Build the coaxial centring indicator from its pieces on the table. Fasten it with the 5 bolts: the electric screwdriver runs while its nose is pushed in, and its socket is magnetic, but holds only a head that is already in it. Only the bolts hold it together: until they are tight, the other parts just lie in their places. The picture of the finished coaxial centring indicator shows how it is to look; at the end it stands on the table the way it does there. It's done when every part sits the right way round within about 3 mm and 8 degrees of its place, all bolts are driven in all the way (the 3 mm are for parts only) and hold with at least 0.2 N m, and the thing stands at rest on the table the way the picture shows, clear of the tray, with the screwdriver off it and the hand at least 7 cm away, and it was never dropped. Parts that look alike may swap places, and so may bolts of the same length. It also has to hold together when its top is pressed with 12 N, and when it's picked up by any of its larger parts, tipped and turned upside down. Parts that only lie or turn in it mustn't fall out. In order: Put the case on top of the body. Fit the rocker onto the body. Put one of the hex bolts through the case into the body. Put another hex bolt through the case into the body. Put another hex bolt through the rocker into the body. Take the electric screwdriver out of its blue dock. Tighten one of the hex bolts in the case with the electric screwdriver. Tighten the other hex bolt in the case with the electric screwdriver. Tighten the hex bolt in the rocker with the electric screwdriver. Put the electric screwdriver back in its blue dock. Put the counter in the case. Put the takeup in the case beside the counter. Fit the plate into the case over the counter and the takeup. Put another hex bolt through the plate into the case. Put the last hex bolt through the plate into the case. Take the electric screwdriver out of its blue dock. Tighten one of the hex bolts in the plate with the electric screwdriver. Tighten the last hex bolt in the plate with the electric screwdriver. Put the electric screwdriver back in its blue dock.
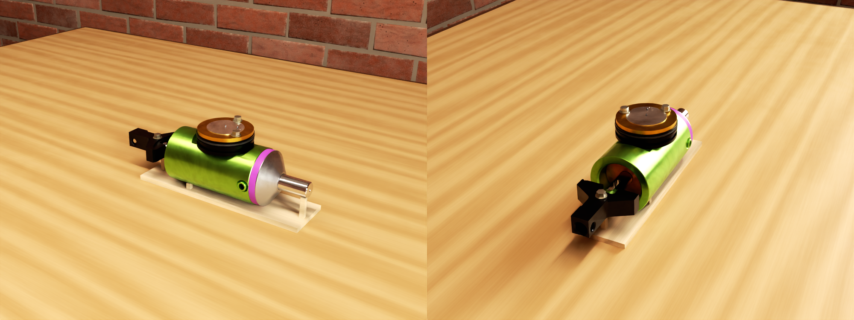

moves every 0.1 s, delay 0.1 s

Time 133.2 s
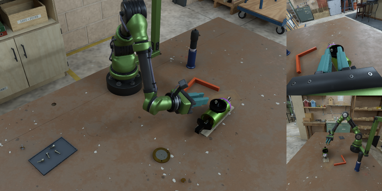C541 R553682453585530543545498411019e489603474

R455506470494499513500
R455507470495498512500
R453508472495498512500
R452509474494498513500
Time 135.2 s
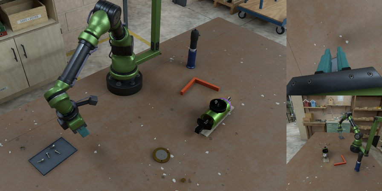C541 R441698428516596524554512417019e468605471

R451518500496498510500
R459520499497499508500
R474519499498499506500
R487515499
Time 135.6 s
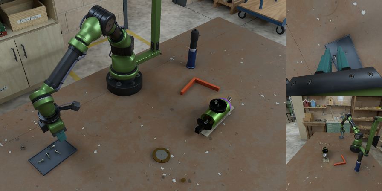C541 R421706428502598520554515417019e464610467

R495510500
R498506500
R500503500
R501502500
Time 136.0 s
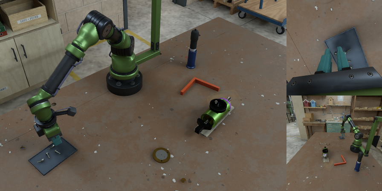C541 R419710428500598519554516417019e463612466

hold
hold
hold
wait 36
R500502500500500500496
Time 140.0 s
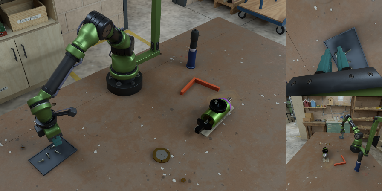C541 R419710428500598519554516417019e463612465

R500506501500501501500
R500509501500502501500
R499509501
R499507501
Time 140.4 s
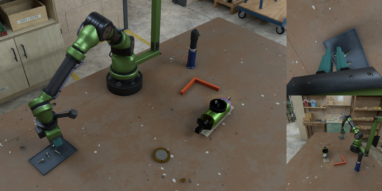C541 R419713429500598519553516417015e463613464

R500506500
R500505500
R500504500
hold
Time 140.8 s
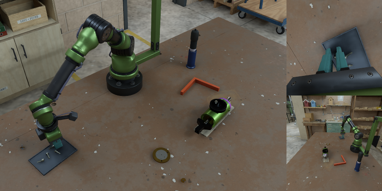C541 R419716429500598519553516416015e462614464

R500501499
R500500499500500500485
hold
R500500500
hold
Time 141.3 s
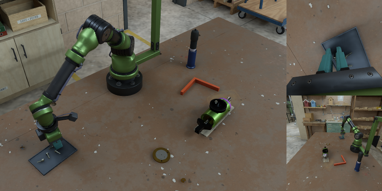C541 R419716428500598519553516416008e462614463

hold
hold
hold
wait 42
R500495500
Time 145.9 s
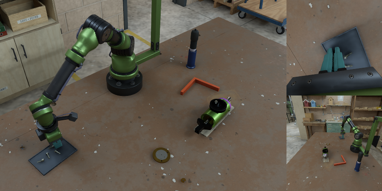C541 R419716429500598519553516416007e462614463

R499488500
R503478500500500499500
R510469500500501498500
R524468500501502495500
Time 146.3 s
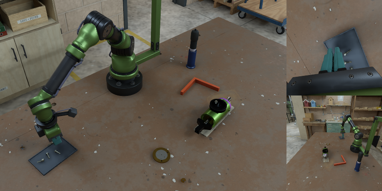C541 R421707429501598519552515416007e464610467

R540474500501504491500
R551480500501505489500
R554483499501505488500
R555486498501505487500
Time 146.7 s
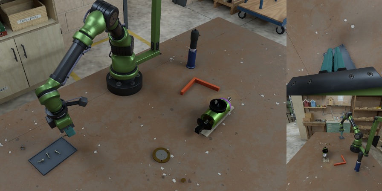C541 R440698428516597519549509413007e469603473

R556489496501505487500
R557492495501505486500
R558494494502505486500
R558494494502506485500
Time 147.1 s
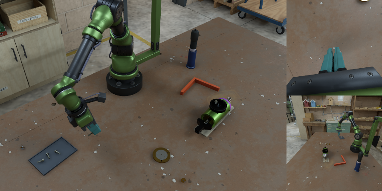C541 R464694426536591519543501410007e473601475

R557494495502506485500
R556493498502506485500
R556493501503505486500
R555493504503505486500
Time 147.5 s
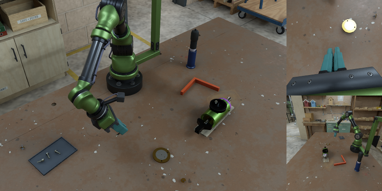C541 R489691425556581518535496407007e476601476

R555492507503505486500
R555492510503505485500
R555493513504504485500
R555494517504504485500
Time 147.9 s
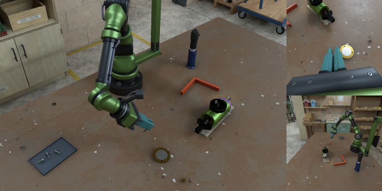C541 R512688429573566517528494404007e480599477

R553493519504504486500
R550493522504504486500
R548492525504504486500
R547492527504504486500
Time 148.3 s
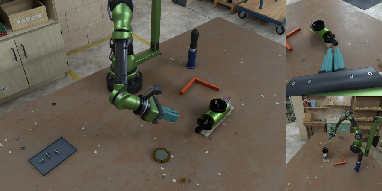C541 R534685438586548516521495402007e483598480

R546492527504503486500
R546494527504503486500
R547496526505503486500
R548499525505502486500
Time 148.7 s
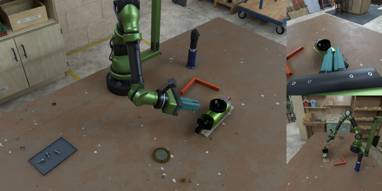C541 R554682449595529514515497401007e488599479

R548502523504502487500
R543507520504502489500
R537512517503501490500
R526514512502501493500
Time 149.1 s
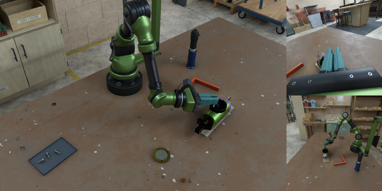C541 R573685458599511513513501401007e496607472

R514513506
R506510502501500499500
R502507501
R501504500
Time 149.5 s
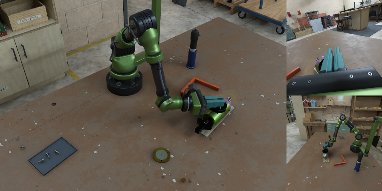C541 R577690460599508513513502401007e499612468

R500502500
hold
hold
hold
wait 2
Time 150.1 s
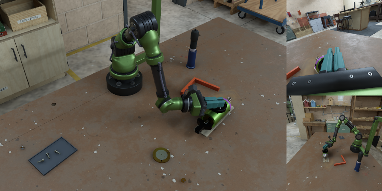C541 R577690460599508513513502401007e500612467

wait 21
R500501499
R500502499
R500503500
R500504500
hold
